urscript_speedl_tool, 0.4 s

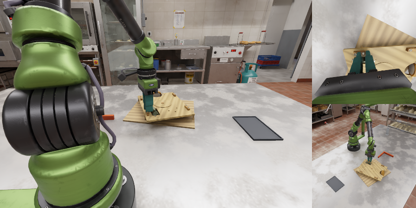R -34 257 515, 1 100 0, -35 0 94, 14. Camera 314, -1 43 90, 100 1 0

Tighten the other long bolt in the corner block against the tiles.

speedl(in_tool([0.004, 0.007, -0.002, -0.01, -0.01, -1.44]), a=5)
rq_move(219)
